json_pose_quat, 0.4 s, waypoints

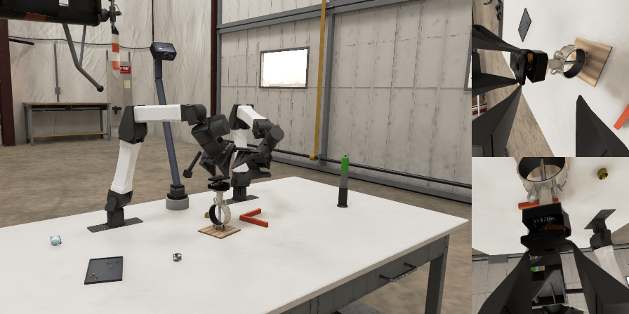R 344 -23 212, -12 68 -73, -97 -22 -4, 58. L 322 76 200, 21 -78 -58, -11 57 -81, 75. Camera 1438 -815 511, -77 61 -17, 62 79 2
{"right": {"position": [0.344, -0.023, 0.212], "rotation": [0.246, -0.732, 0.572, 0.276], "gripper": 0.058}, "left": {"position": [0.322, 0.076, 0.200], "rotation": [0.068, -0.097, 0.885, -0.451], "gripper": 0.075}}

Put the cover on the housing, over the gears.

{"right": {"position": [0.344, -0.023, 0.201], "rotation": [0.232, -0.730, 0.578, 0.281], "gripper": 0.048}}
